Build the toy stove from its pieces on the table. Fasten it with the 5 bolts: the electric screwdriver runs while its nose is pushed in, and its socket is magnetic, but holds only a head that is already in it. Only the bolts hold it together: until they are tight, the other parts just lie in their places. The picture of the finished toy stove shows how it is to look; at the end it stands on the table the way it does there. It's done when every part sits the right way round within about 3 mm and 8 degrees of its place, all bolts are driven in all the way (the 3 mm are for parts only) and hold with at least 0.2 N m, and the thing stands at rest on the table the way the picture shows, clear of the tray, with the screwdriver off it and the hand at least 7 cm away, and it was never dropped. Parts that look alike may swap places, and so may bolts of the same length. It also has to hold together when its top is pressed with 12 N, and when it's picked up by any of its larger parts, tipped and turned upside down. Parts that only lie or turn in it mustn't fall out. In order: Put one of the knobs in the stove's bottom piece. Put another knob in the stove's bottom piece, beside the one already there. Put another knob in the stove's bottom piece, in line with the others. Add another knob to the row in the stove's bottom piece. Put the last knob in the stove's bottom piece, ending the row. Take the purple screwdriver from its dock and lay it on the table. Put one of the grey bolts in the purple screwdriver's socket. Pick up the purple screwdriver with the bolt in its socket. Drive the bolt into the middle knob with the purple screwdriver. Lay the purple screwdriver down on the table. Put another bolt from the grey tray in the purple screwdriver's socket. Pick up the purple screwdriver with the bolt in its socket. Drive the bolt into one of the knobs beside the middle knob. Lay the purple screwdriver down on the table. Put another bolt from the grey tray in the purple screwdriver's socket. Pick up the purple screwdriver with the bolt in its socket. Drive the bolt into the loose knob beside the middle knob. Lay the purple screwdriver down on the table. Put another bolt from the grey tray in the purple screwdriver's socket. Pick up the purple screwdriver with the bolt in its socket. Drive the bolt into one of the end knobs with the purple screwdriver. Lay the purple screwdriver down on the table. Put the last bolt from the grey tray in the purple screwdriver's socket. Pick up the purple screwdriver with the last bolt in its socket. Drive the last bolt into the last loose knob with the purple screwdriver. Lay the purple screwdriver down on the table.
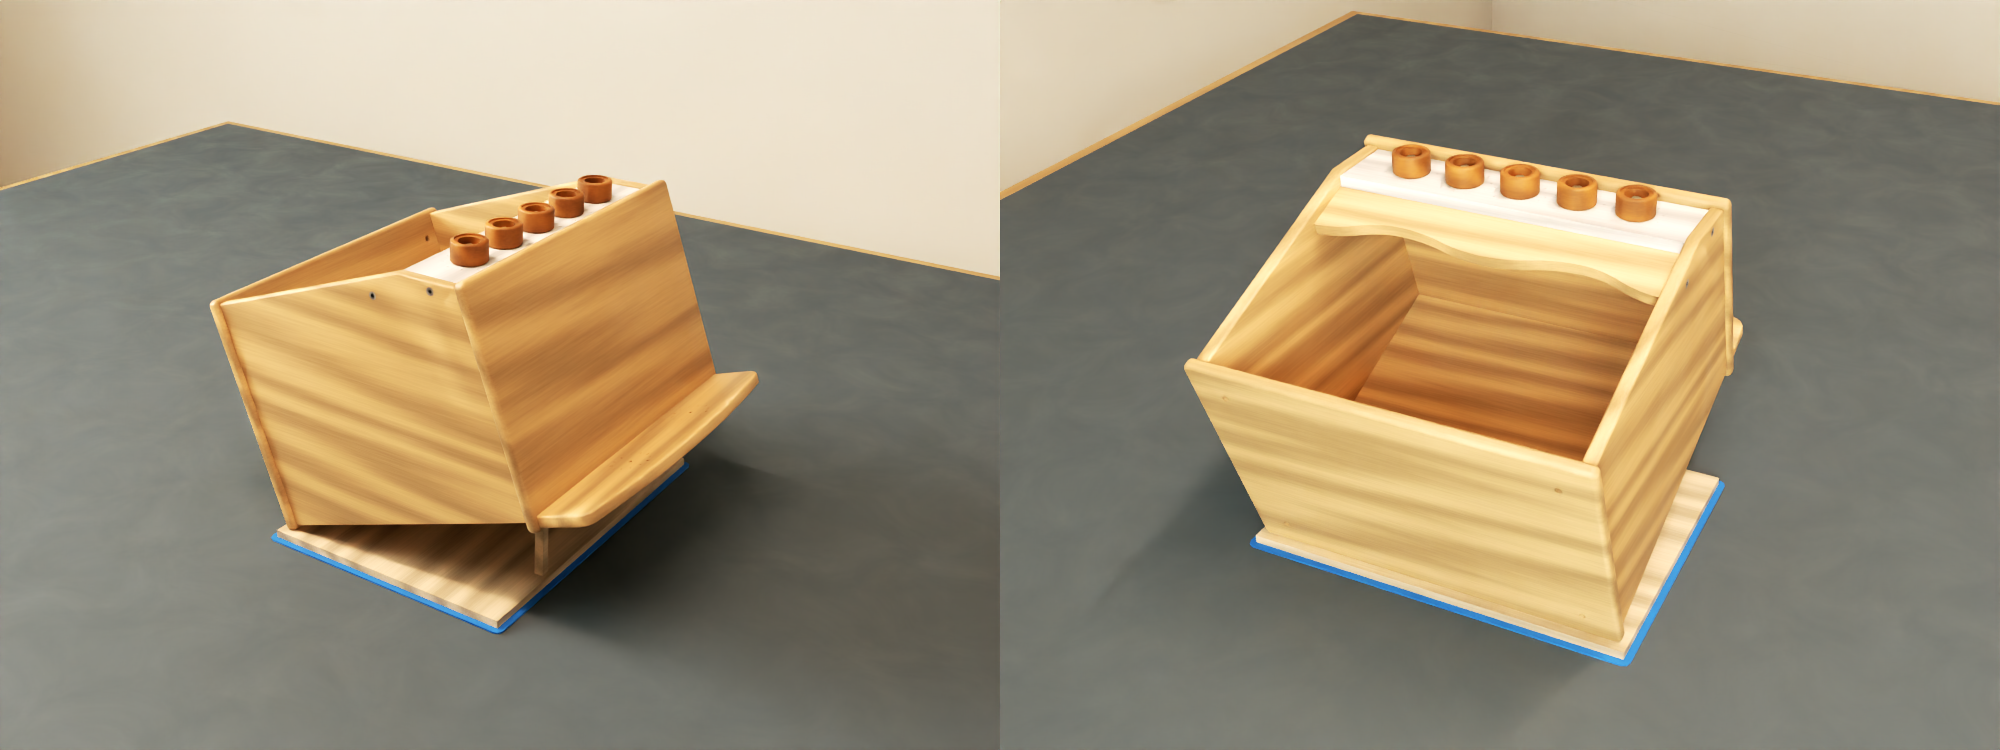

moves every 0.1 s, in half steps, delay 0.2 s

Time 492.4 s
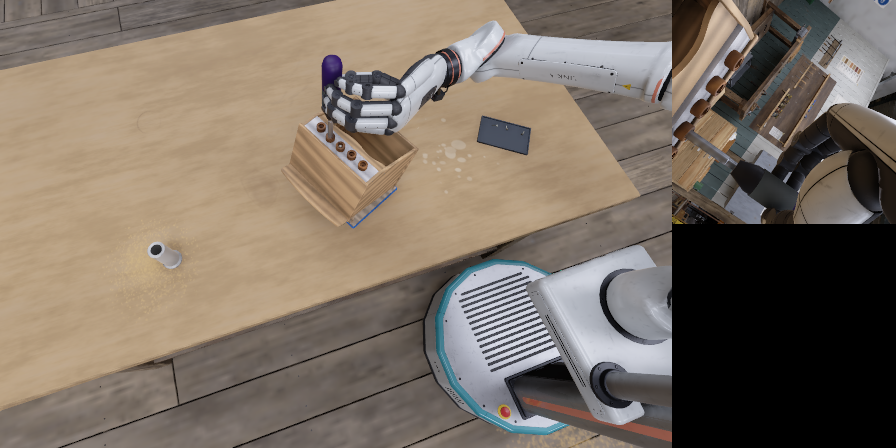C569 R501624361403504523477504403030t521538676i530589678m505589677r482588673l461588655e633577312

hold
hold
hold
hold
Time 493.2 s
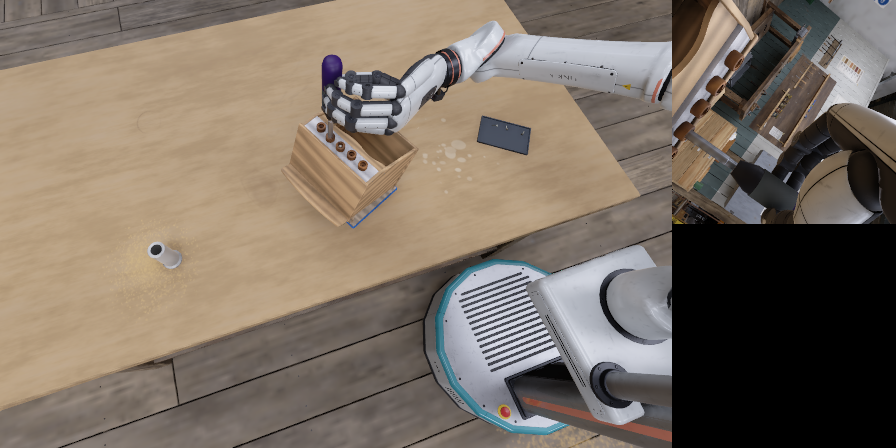C569 R501624361403504523477504403030t521538676i530589678m505589677r482588673l461588655e633577312

hold
hold
hold
hold
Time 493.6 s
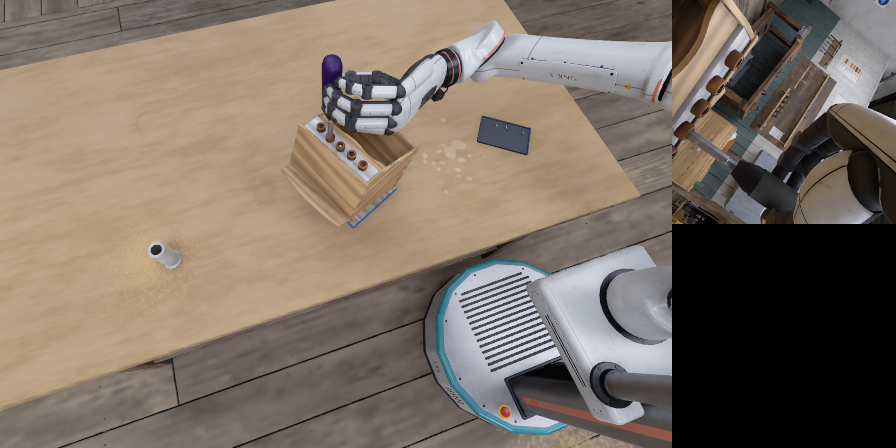C569 R501624361403504523477505403030t521538676i530589678m505589677r482587673l461588655e633577312

hold
hold
hold
hold
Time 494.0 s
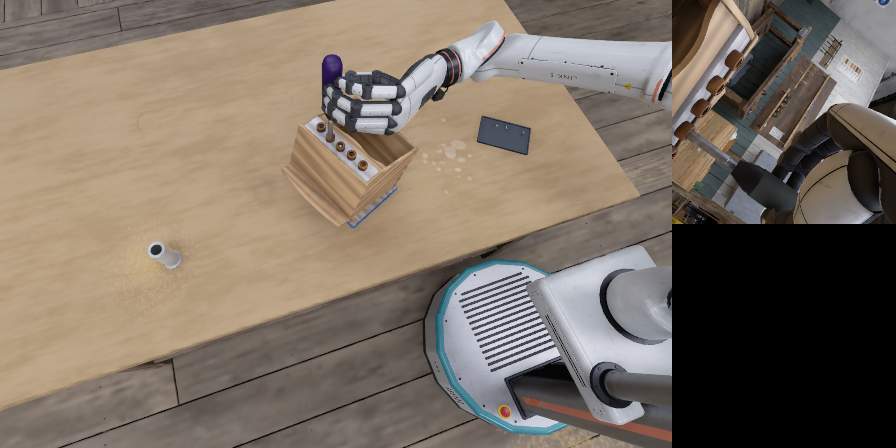C569 R501624361403504523477505403030t521538676i530589678m506589677r482587673l461588655e633577312

hold
Rm500494498
hold
hold
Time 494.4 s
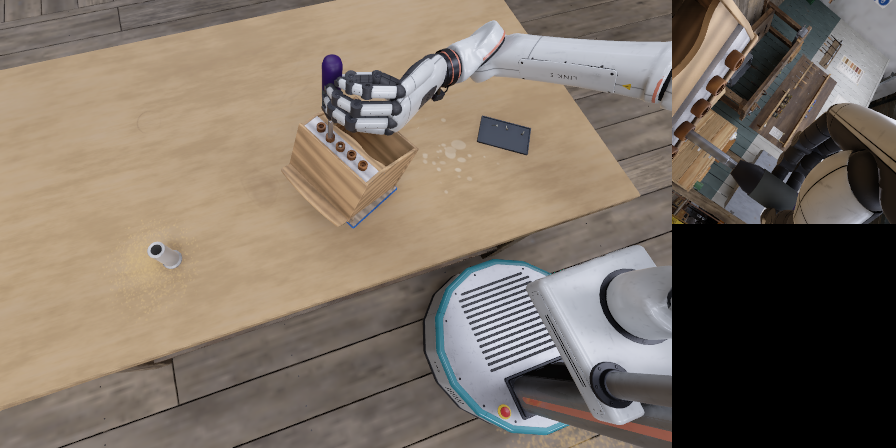C569 R501624361403504523477505403030t521538676i530589678m506589677r482587673l461588655e633577312

hold
hold
hold
hold
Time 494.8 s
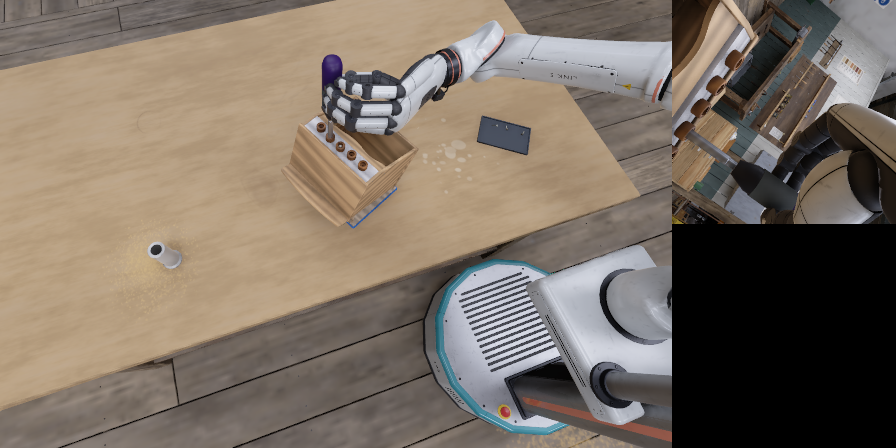C569 R501624361403504523477505403030t521538676i530589678m505589677r482587673l461588655e633577312

hold
hold
hold
hold
